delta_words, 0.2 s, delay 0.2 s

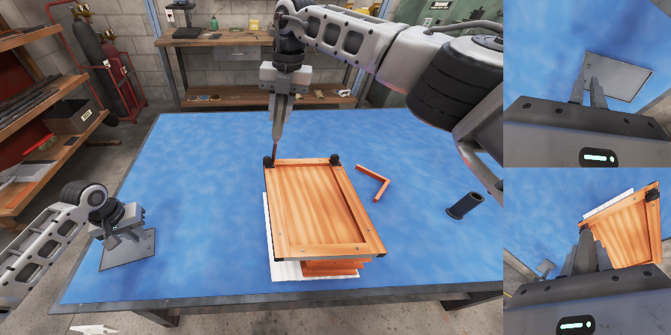R 72 270 460, -3 100 -1, 98 3 -21, 29. L -321 543 264, 13 99 5, -94 14 -32, 12. Base. Head 0 45. Camera 1365, 0 71 71, 100 0 0

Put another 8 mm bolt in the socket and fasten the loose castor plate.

R right 2 down 3 near 3 tipright 1 close 29 L right 0 B500500500 E500500
